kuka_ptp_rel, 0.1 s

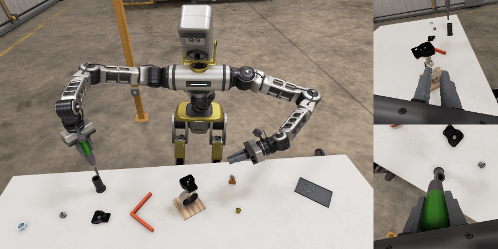R joints 128 66 -124 83 -76 93 -41, 447 -443 291, 1 0 -100, 81 -59 1, 30. L joints 63 72 -77 112 -35 39 -99, 424 143 238, 20 -91 -35, -93 -7 -36, 16. Torso joints 410. Base. Camera 1024 25 944, -75 -7 -65, -7 100 -3

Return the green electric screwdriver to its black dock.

R: PTP_REL {A1 -0.50, A2 0.75, A3 -0.18, A4 -0.24, A5 -0.44, A6 -0.55, A7 -0.23}
R: GRIP(0.9)
